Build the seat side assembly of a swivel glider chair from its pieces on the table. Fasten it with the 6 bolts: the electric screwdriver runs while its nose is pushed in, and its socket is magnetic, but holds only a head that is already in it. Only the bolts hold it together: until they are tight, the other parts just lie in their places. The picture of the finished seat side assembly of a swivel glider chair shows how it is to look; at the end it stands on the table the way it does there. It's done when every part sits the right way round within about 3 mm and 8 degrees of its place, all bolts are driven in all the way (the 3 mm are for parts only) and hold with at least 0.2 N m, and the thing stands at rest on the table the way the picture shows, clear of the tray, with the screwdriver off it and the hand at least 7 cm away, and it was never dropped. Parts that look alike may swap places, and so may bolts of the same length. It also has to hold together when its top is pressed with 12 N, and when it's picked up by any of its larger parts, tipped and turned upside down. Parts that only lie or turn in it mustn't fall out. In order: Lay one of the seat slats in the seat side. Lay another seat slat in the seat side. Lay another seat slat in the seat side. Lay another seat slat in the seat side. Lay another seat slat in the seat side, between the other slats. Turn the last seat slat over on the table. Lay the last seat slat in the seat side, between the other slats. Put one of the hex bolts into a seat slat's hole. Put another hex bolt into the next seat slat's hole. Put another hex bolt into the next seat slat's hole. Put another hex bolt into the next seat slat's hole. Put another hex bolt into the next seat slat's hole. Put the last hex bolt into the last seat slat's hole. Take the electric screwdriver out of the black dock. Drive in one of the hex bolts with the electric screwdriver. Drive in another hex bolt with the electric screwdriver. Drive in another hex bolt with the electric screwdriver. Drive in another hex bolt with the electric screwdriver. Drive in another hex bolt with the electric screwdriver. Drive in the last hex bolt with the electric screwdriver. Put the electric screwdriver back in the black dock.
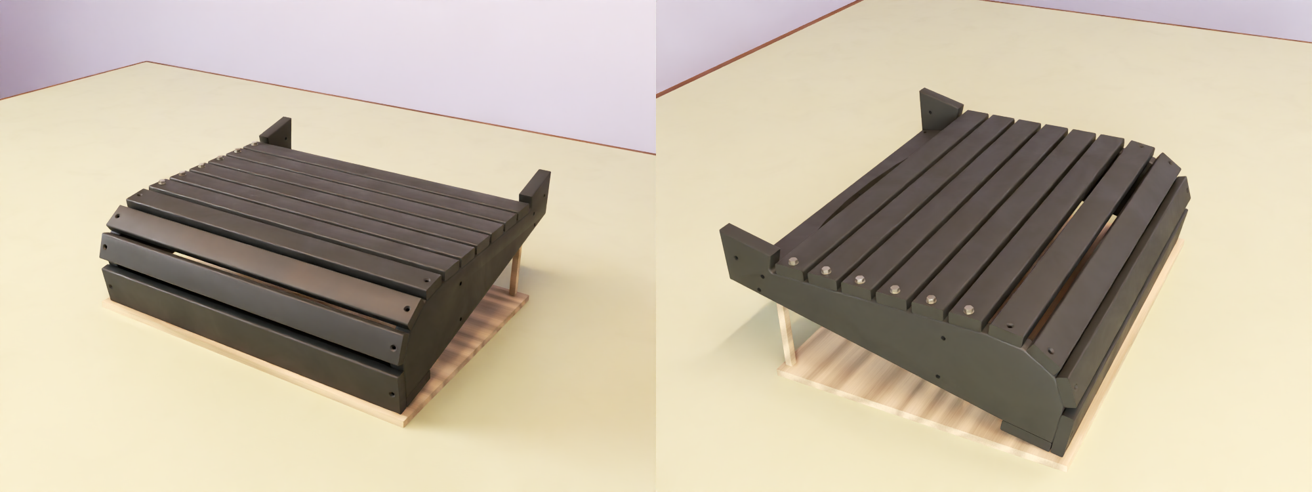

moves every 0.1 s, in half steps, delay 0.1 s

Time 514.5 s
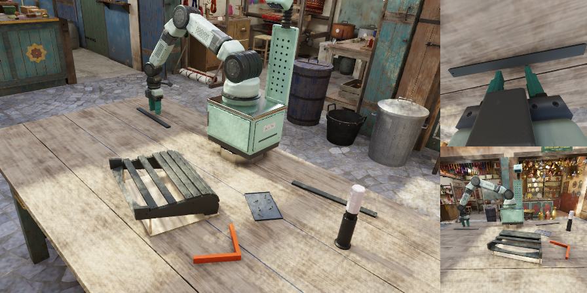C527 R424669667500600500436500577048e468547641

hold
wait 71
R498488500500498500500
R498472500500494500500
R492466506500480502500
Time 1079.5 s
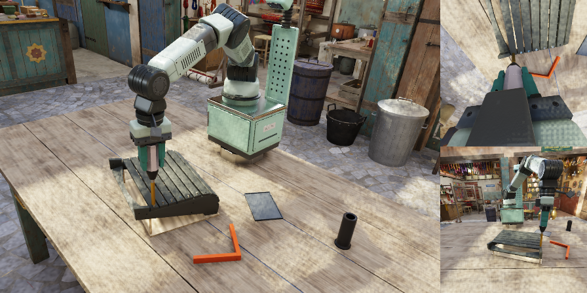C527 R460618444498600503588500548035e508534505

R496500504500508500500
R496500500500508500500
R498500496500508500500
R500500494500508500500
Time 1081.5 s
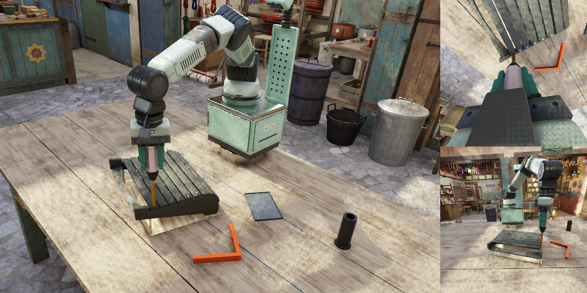C527 R460618444499600502598500521035e509535504

R494502502502508500500
R496500500502508500500
R500500500502506502500
R500500500502508502500
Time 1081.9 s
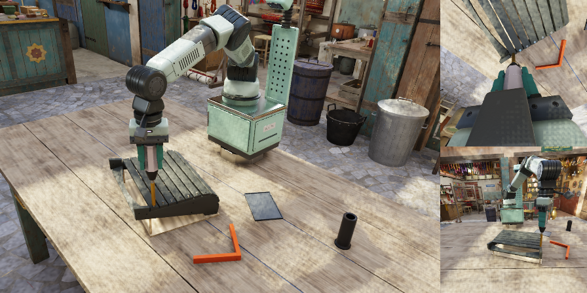C527 R460618445500600502599499516035e508536504

R500502500
R498502500502504500500
hold
hold
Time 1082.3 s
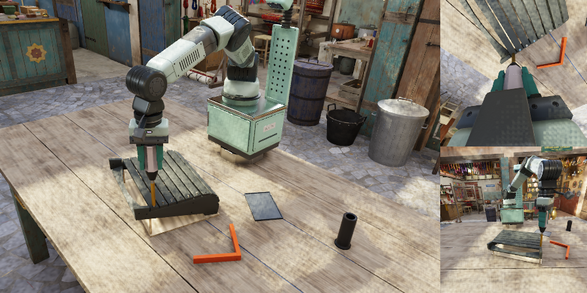C527 R460618444500600502599500512035e509536504

hold
Re490492507
Re488492507
hold
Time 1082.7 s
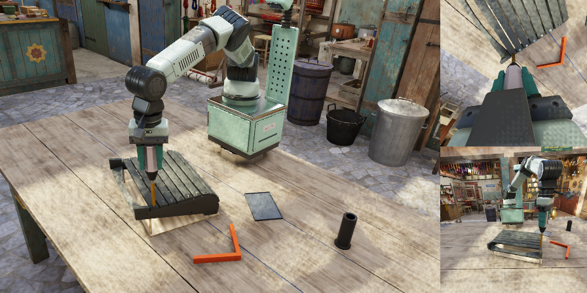C527 R460618444500600503599500511035e508536504

hold
R500504502
hold
R500504500
R500506500
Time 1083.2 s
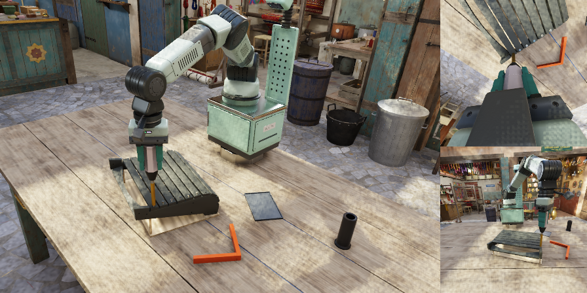C527 R460618444500600502599499511035e507535505

hold
R500506502
hold
R500506502
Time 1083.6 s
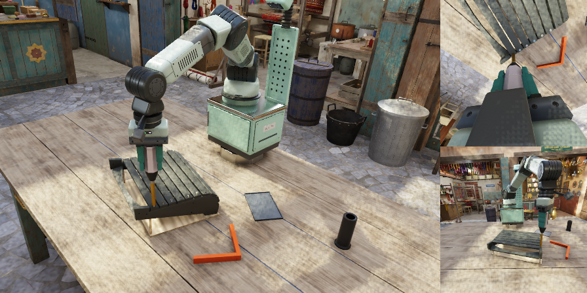C527 R460619444500600502599499511035e507536505

hold
R500506502
hold
R500506502
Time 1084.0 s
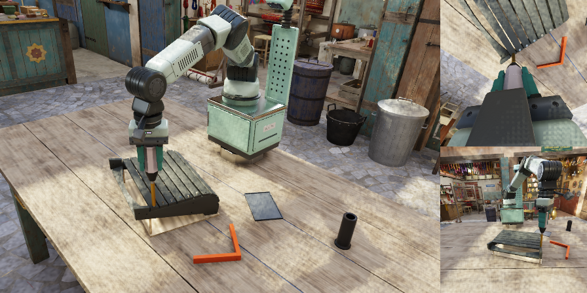C527 R460619444500600502599499511035e507535505

R500508502
hold
hold
hold
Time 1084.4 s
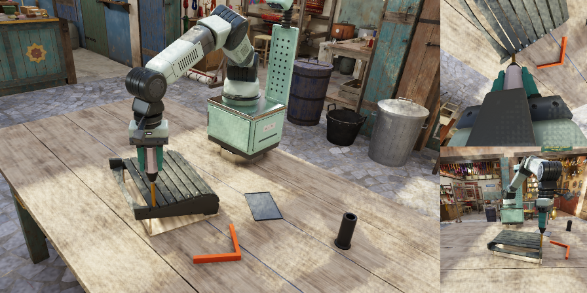C527 R460619444500600502599499511035e507536505

hold
hold
hold
hold
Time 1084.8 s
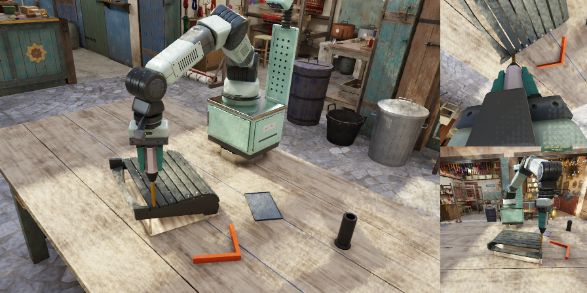C527 R460619444500600502599499511035e507536505

hold
hold
hold
hold
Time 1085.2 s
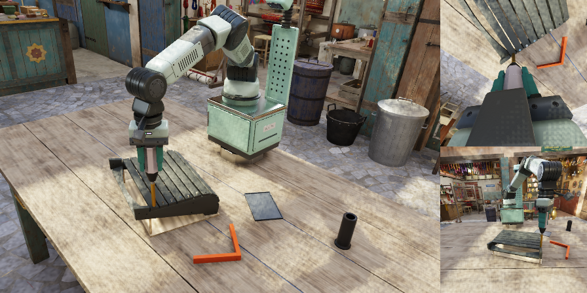C527 R460619444500600502599499511035e507536505

hold
R500506502
R500508502
hold
